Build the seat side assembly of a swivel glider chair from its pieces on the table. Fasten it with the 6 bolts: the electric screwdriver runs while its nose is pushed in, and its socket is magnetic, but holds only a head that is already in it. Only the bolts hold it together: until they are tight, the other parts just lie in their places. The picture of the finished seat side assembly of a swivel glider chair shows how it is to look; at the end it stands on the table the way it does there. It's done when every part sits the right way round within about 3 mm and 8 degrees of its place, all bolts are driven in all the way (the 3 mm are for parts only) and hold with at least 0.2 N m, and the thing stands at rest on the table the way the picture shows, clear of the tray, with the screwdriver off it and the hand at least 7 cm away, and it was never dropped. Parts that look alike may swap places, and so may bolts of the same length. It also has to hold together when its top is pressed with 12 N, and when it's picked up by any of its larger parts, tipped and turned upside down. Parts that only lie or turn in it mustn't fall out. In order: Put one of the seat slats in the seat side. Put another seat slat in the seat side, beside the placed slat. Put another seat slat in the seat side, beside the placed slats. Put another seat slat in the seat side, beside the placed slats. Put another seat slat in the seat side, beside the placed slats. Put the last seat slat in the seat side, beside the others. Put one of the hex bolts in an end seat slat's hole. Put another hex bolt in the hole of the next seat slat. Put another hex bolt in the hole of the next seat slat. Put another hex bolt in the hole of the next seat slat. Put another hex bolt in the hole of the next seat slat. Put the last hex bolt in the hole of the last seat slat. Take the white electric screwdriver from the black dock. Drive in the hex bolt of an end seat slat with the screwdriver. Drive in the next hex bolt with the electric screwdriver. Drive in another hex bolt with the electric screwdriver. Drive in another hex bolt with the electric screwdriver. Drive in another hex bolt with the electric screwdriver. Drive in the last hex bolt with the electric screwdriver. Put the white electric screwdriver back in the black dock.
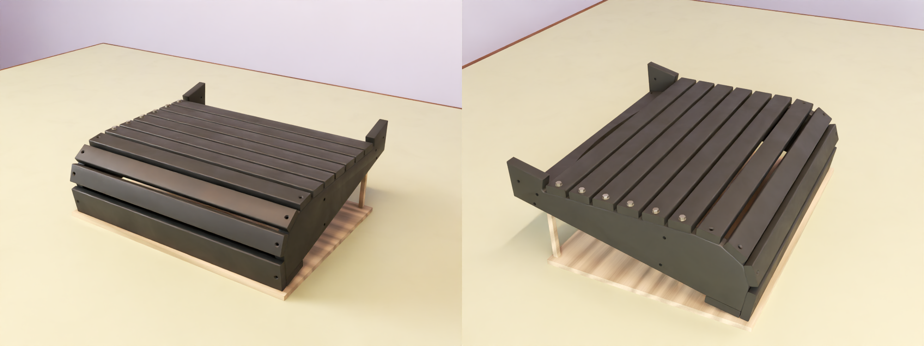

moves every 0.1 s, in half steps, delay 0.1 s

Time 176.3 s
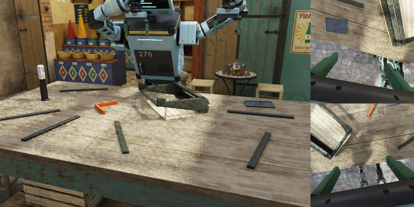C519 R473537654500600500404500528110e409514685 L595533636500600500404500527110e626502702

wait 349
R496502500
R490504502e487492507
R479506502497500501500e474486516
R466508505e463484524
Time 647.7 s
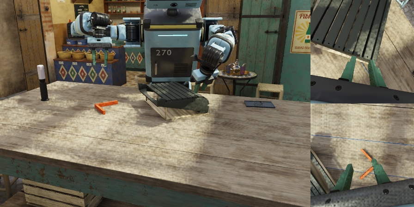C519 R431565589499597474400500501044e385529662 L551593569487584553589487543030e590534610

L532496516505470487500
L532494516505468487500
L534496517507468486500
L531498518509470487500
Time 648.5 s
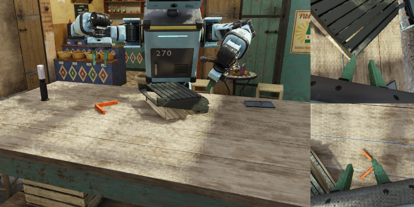C519 R431565589499597474400500501044e385530662 L565591577479582553553464577030e612526614

L532502516510470485500e542504515
Re500500500 L532502516510468485500
L531506518510470485500e537500516
L531504514509470487500
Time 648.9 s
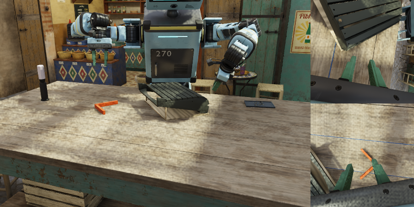C519 R431565589499597474400500501044e385530662 L572592581476581554529453583030e620526617

L534516517512470486500
L533506515509470487500e537510519
L534508517510472485500
L534512517512472486500
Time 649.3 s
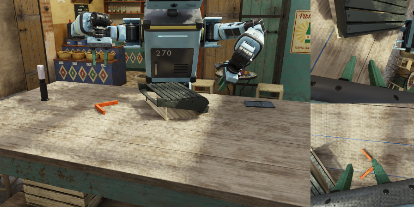C519 R431565589499597474400500501044e385529662 L579593585472580553504445584030e628527621

L531518518512470486500
L529512517512470486500
L531510518512470486500e532512521
L533512519512470486500
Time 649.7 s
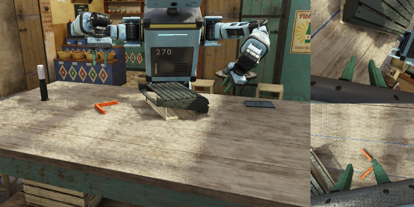C519 R431565589499597474400500501044e385528662 L586596589468578554479439577030e635527625

L534514517513470484500
L532512516514470485500
L531510518514472487500
L533510519514472487500e528514524
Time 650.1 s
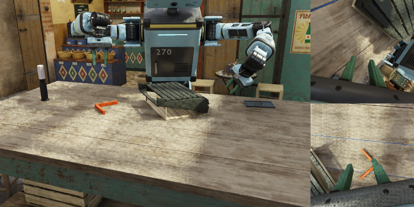C519 R431565589499597474400500501044e385528662 L593598592465577553455436563030e641529630

L534510517514472485500
L534510517514470485500
L532510516514470485500
L531512518516472486500
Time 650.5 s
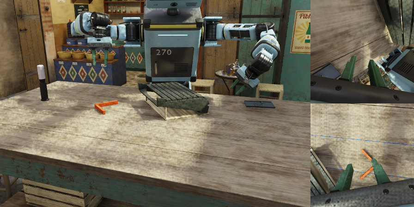C519 R431565589499596474400500501044e385529662 L601601596461575553436437544030e647531635

L531514518516472486500
L530514515514472485500e520516522
L529512517515474488500
L531512518515474488500
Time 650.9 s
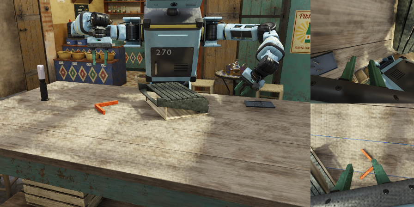C519 R431565589499597474400500501044e385529662 L607603600458574553422441521030e651533639

L534510517516472486500
L533510515517472484500
L533510515517474484500
L532510516518474487500e515512519
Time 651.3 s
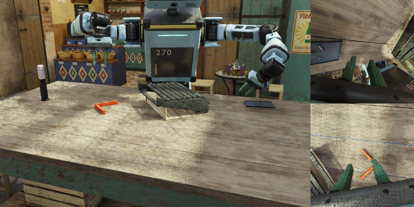C519 R431565589499596474400500501044e385529662 L615606604455572553414449496030e655535643

Re500502500 L531512518518472487500
L531510518518474487500e511508519
L530508515518474487500
L531516518519474485500
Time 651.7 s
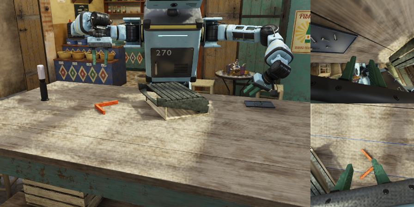C519 R431564589499596473400500501044e385529662 L622608608451569553413460472030e657536648

L531514518519474485500
L532510516519474485500
L532510516519474485500e510512516
L530512515518476487500
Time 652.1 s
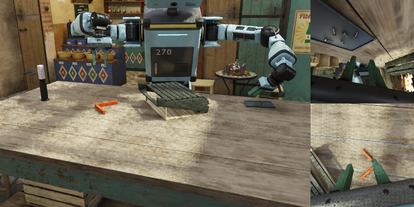C519 R431565589499597474400500501044e385529662 L629611612448567553417476449030e659538651

L530512515520476488500
L527512514517478489500
L520514513514482489500
L517512511512486490500
